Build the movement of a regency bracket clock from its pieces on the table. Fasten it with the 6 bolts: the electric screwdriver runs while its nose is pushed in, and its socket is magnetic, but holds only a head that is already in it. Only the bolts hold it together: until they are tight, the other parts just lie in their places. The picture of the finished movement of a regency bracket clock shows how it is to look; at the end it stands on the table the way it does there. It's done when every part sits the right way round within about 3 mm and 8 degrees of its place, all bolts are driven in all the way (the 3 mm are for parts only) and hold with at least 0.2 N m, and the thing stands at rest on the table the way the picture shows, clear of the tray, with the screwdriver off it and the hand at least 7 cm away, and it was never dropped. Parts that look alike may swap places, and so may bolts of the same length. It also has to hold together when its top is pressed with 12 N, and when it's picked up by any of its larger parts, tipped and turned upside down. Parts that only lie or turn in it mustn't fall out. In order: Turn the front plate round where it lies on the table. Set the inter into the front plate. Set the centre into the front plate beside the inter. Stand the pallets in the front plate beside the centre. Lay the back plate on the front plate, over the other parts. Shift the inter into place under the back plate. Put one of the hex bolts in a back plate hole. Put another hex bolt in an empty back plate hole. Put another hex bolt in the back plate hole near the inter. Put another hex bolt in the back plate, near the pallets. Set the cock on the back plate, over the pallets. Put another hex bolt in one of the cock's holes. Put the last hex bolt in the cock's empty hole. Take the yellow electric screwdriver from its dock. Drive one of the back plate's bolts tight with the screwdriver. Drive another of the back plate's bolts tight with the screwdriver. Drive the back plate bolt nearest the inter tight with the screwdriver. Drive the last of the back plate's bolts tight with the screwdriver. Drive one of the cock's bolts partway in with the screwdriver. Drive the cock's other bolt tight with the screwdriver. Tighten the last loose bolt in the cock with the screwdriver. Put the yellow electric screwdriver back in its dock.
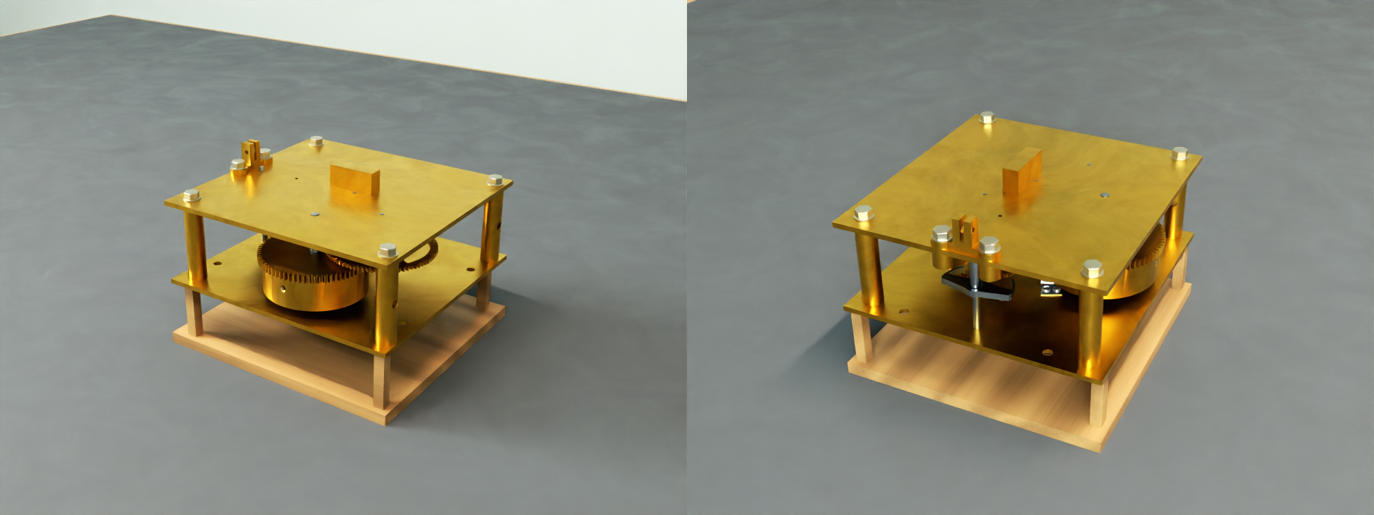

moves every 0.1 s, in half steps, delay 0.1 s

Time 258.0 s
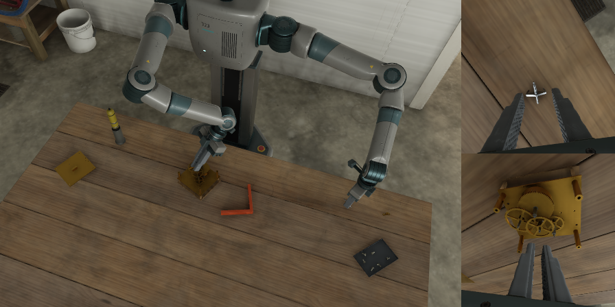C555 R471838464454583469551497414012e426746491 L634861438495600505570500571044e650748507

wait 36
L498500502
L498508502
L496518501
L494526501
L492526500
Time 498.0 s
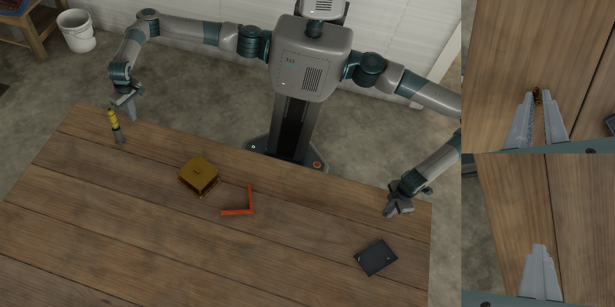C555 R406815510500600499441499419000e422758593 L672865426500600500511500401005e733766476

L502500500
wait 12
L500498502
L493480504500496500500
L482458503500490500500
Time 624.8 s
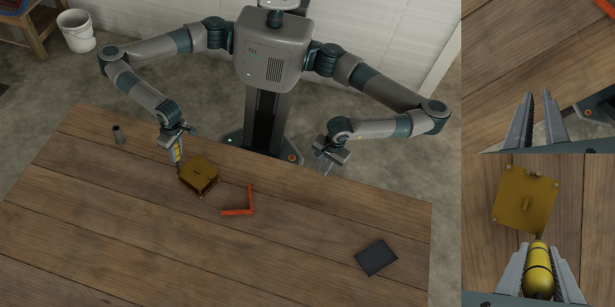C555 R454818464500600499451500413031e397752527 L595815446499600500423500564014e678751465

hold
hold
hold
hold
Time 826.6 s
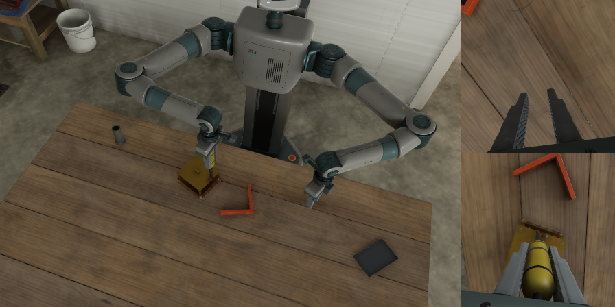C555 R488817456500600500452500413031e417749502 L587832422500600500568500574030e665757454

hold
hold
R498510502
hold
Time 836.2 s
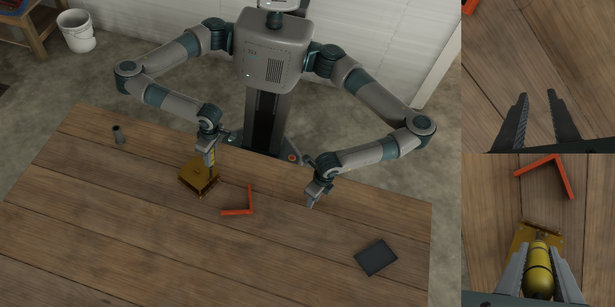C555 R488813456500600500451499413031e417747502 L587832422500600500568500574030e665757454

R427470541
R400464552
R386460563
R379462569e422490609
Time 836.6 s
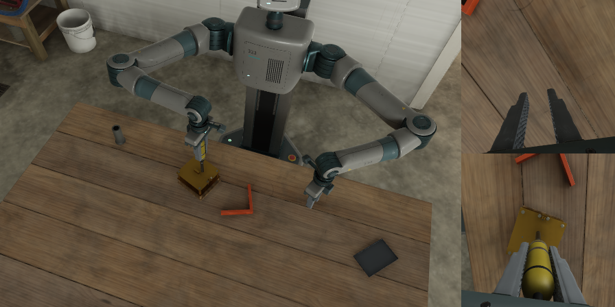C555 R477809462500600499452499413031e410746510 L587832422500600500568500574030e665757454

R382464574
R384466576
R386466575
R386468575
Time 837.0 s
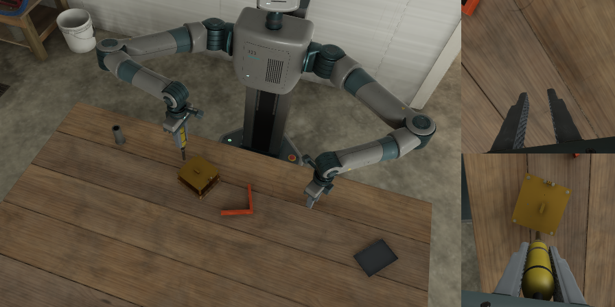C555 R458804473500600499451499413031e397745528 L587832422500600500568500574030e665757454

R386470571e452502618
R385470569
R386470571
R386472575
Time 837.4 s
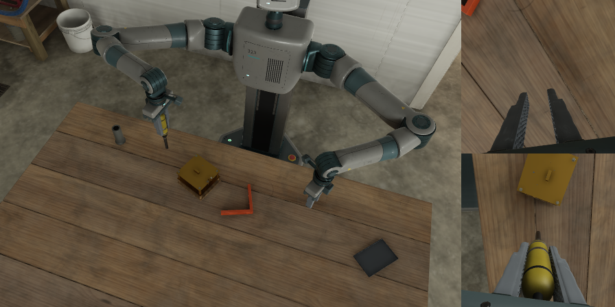C555 R440800484500600499452499413031e389745548 L587832422500600500568500574030e665757454

R382472576
R380474575
R380478573
R382484572
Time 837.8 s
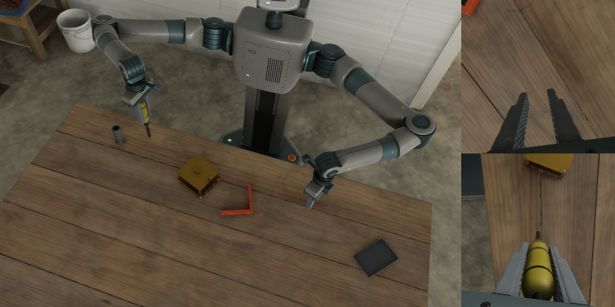C555 R421796496500600499452499413031e384748568 L587832422500600500568500574030e665757454

R382492572
R380500573
R378512573
R379528571
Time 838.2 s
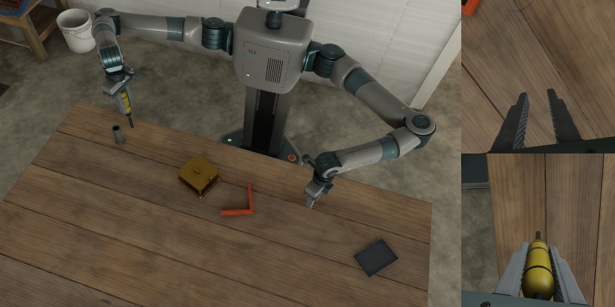C555 R401795507500600499452499413031e383752585 L587832422500600500568500574030e665757454

R390546564
R407560557
R435570541
R464578523
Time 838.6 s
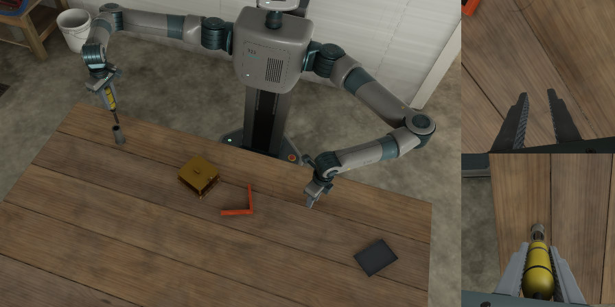C555 R384803517500600499451500413031e384756598 L587832423500600500568500574030e665757454

R486584511500500502500
R496588503
R500588500
R502586500
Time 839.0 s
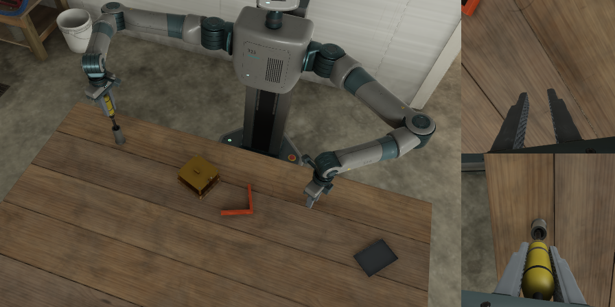C555 R381817519500600500451500413031e385758603 L587832422500600500568500574030e665757454

R502580502
R500570502
R500548502
hold
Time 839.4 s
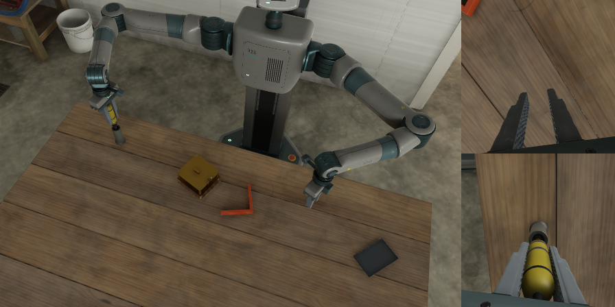C555 R380830519500600500451500413031e385760604 L587832422500600500568500574030e665757454

R502506500
hold
hold
hold
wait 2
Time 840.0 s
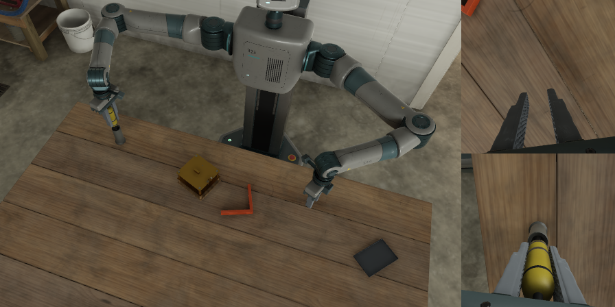C555 R380833518500600500451500413031e385760603 L587832422500600500568500574030e665757454

hold
R502498502
R504504501
R504508501
R506510501
R506510501500500502500
R506510501
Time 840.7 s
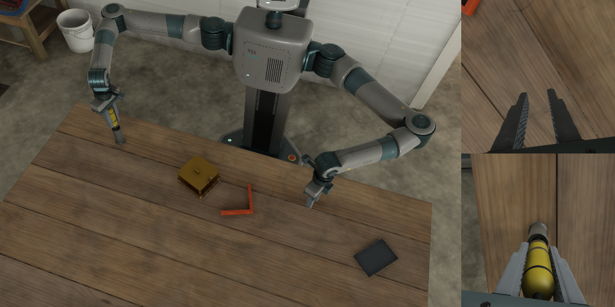C555 R381834518500600500451500413031e385761603 L587832422500600500568500574030e665757454

R504506501
R502502500
R502498500500500500500
hold
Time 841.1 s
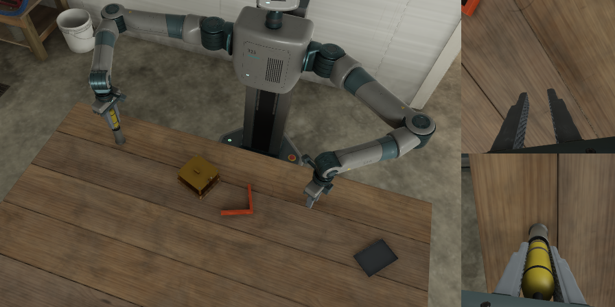C555 R381836518499600500451500413031e385761603 L587832422500600500568500574030e665757454

hold
R502496502
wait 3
R502498502500500500525
hold
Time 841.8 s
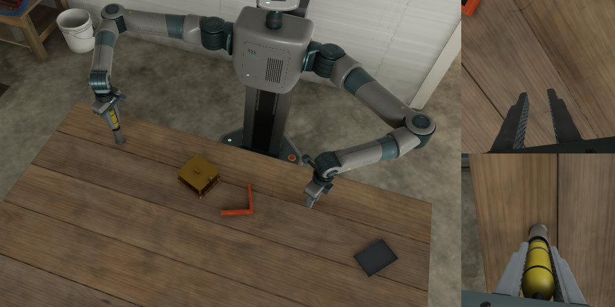C555 R381836518499600500451500413031e385761603 L587832422500600500568500574030e665757454

hold
hold
R502492502
R502474502
R502452502
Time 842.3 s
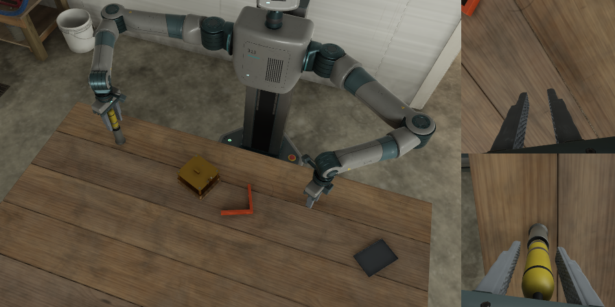C555 R381836518499600500451500413056e385761603 L587832422500600500568500574030e665757454

R502428502
R502412502
R502402500
R502400498
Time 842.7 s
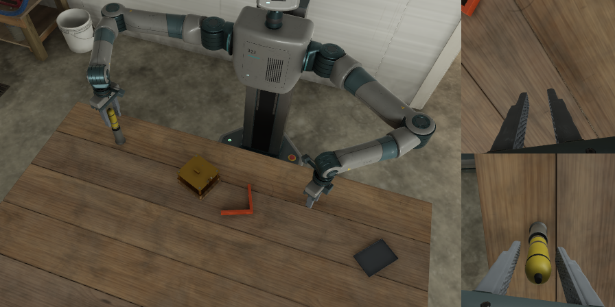C555 R381827518499600500451500413056e385760603 L587832422500600500568500574030e665757454

R502406500
R500416502
R499430504
R498444502
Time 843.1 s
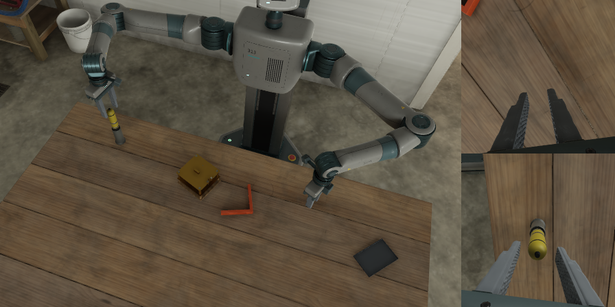C555 R381812518499600500451499413056e385758602 L587832422500600500568500574030e665757454

hold
hold
hold
hold
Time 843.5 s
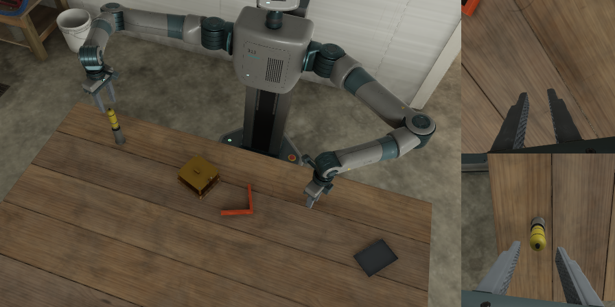C555 R381805518499600500451500413056e385758601 L587832422500600500568500574030e665757454

hold
hold
hold
hold
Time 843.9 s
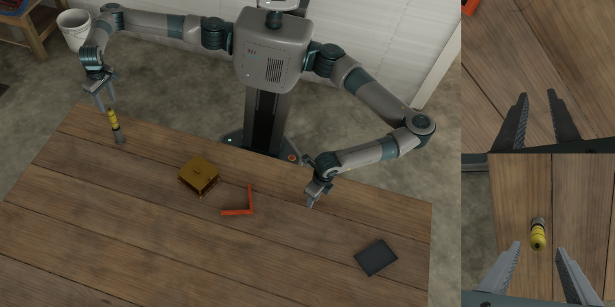C555 R381805518499600500451500413056e385757601 L587832422500600500568500574030e665757454

hold
hold
hold
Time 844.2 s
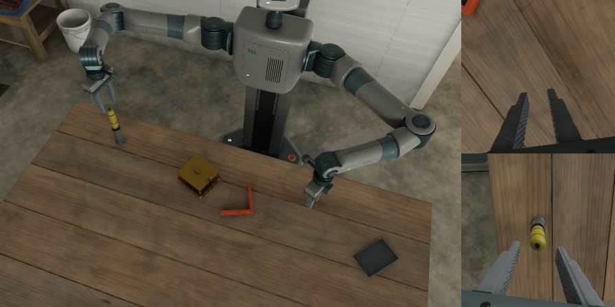C555 R381805518499600500451500413056e385757600 L587832422500600500568500574030e665757454

R502496502
done
